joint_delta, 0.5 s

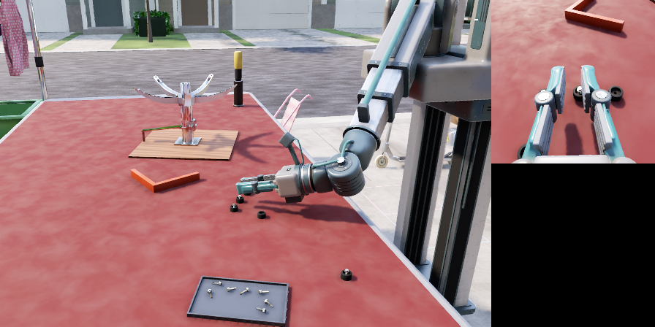R joints -47 59 80 80 -83 -72 -61, 602 274 47, 83 -49 -26, -51 -86 -1, 17. Torso joints 694. Base. Camera 783 1169 456, -19 -91 -36, -98 20 0

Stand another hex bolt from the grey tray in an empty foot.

R490597536536710484483501
